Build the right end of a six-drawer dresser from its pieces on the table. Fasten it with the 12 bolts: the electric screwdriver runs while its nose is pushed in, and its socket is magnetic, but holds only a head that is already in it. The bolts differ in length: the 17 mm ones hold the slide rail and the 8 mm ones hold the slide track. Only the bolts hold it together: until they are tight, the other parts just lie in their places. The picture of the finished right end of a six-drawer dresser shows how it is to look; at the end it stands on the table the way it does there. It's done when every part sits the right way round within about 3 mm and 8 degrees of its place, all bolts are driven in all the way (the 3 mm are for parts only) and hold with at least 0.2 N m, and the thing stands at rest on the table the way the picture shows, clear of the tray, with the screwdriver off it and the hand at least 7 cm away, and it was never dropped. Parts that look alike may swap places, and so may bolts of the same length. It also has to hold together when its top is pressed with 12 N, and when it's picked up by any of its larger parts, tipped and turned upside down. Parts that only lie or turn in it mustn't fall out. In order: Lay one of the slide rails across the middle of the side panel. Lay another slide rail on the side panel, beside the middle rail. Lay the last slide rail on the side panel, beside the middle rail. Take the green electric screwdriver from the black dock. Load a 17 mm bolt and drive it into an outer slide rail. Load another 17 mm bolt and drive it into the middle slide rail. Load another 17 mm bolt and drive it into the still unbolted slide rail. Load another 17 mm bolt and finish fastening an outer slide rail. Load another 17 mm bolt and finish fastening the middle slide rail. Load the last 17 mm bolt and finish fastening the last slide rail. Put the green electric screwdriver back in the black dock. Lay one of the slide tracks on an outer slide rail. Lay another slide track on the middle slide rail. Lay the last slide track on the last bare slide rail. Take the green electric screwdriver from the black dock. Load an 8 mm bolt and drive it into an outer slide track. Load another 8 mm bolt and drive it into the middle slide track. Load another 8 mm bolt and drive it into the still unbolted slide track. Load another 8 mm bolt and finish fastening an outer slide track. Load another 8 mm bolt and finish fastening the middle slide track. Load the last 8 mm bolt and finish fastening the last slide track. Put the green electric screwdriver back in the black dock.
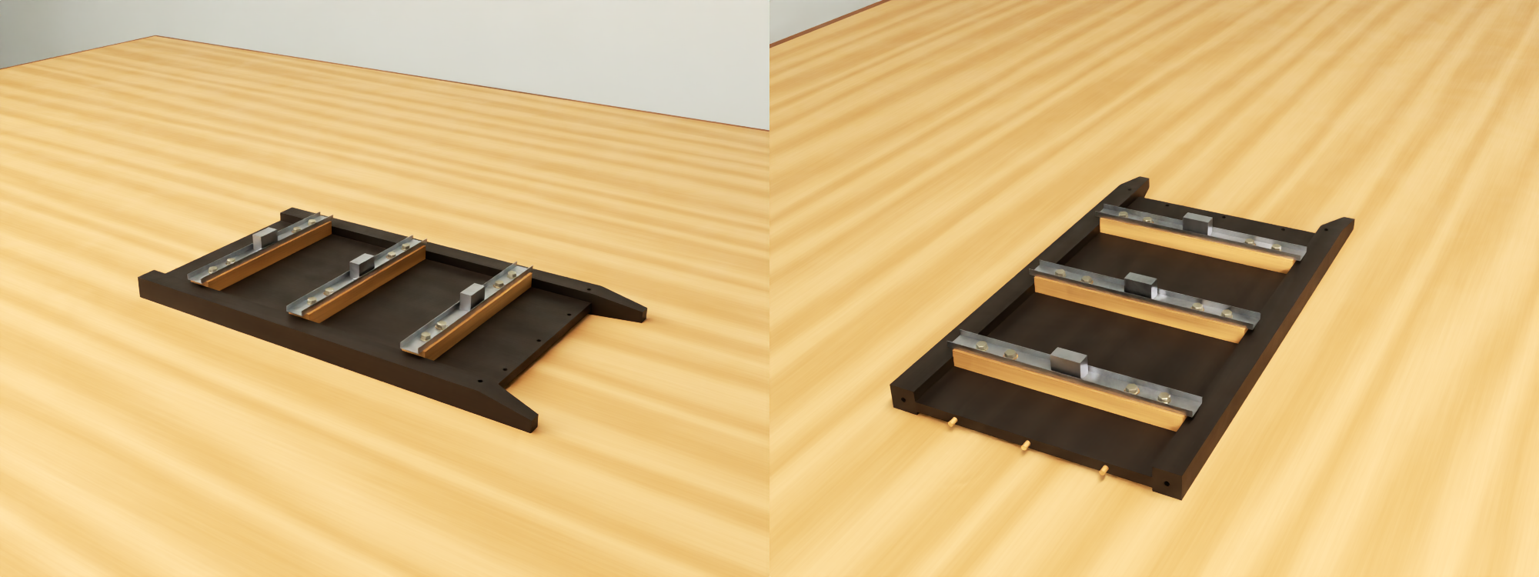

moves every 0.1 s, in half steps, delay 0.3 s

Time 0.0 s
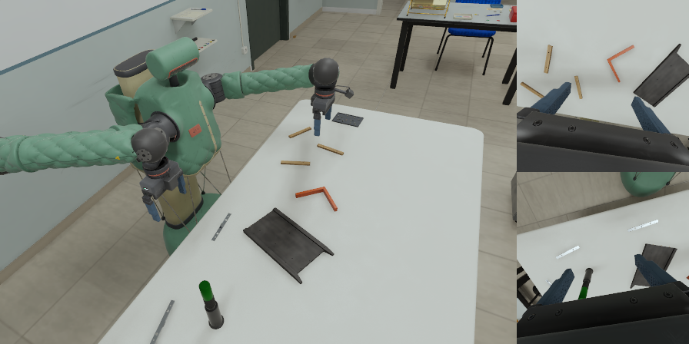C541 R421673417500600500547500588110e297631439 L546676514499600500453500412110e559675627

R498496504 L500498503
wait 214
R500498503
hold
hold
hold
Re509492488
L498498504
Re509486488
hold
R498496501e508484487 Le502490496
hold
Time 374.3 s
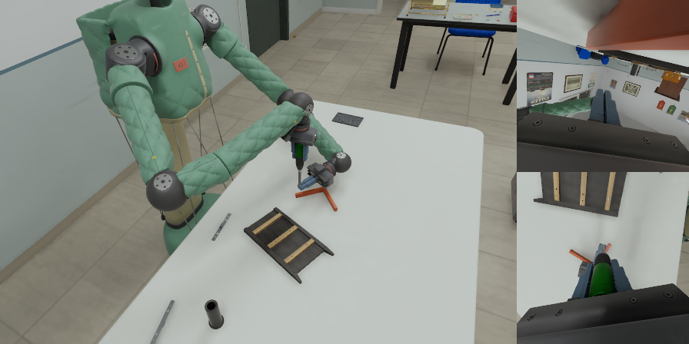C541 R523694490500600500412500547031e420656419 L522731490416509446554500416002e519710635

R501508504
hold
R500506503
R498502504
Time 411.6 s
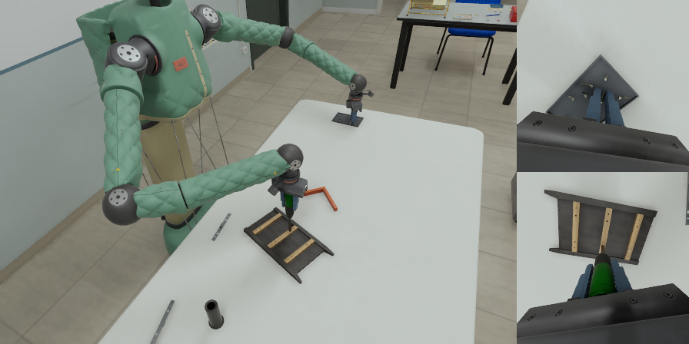C541 R510716450500600500412500547031e389663412 L609752638499600500503500400009e523662724

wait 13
L497498500500500500491
hold
hold
hold
R497502500 L497492500
R497494500 L499478498
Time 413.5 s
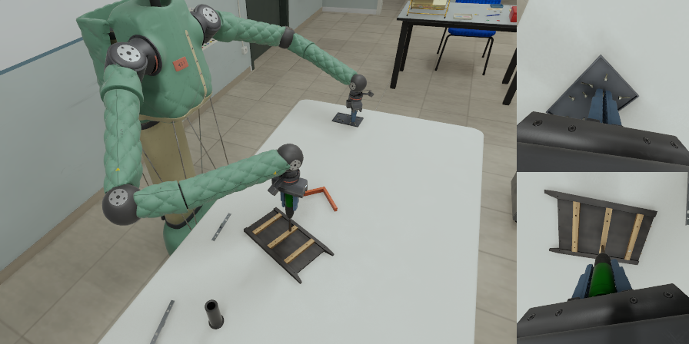C541 R510716450500600500412500547031e389663412 L609752638499600500503500400002e523662724

R493492498502500496500 L498462497
R488494494506500491500 L492446493
R482498489510500487500 L481444477498498504500
R476500485514500482500 L466458453494494512500
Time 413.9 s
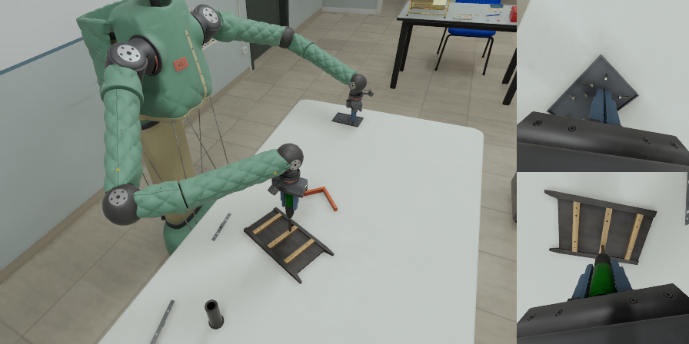C541 R511715449499600500412500547031e389663412 L609750638499600500503500400002e523661725

R473502480517500480500 L452474428489492518500
R471504477517500480500 L446484410487490522500
R471504477516500481500 L443488403486490525500
R472504479514500482500 L441490400487490527500e523536443
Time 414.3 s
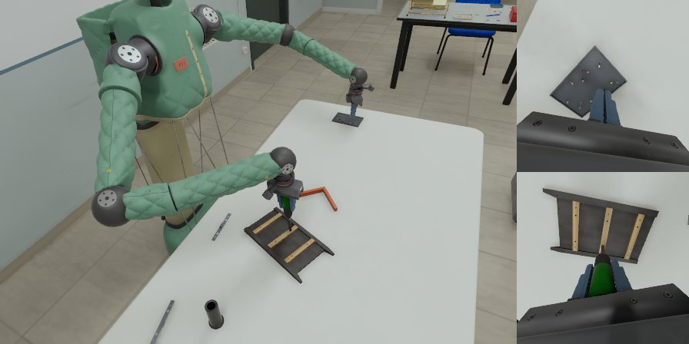C541 R508715448509599507412505547031e380662411 L606741632496600498504498400002e524659725

R477502482509500488500 L440490402486490525500
R484500489505500494500 L436494400486490525500
R492492496500502497500 L438500406487490527500
R494480499 L439500401487490527500
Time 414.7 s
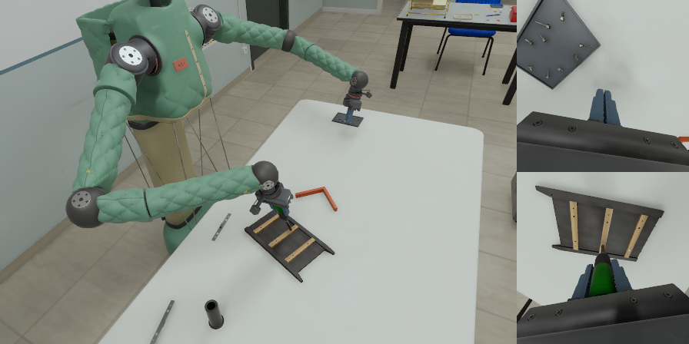C541 R503716444524595520413512548031e365660410 L595738614480597488513490401002e526665718

R500460503500500500500 L442498401487492527500
R499444506 L442494401487492527500
R505436521498500501500 L440492402489492528500e510544430
R516444545495500506500 L440490405490492527500
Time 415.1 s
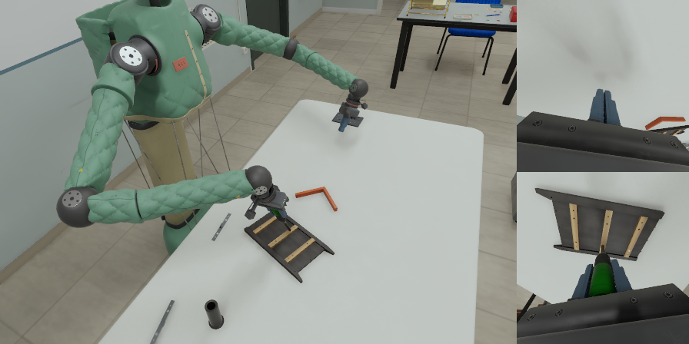C541 R501715442528594522414514549031e360659409 L582738593463590477522485404002e529673708

R528456569491500512500 L440490405490492527500
R539462580490500513500 L438494406490490527500
R540462585490500513500e611516512 L441494410490492527500
R541458589488498514500 L435490406490492527500
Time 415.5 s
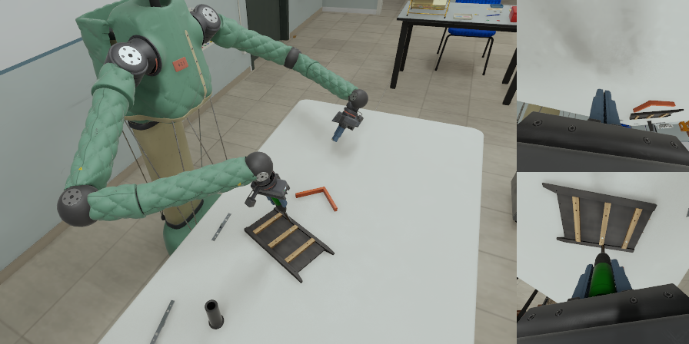C541 R503705446526594521414513549031e364657409 L570737572448579468531483406002e530682696

R538456589488500514500 L436484403490492527500
R534458589490500513500 L438484406491494529500e493542423
R533458588490500513500 L440484405491494529500
R535458588488500514500 L443484403491494529500
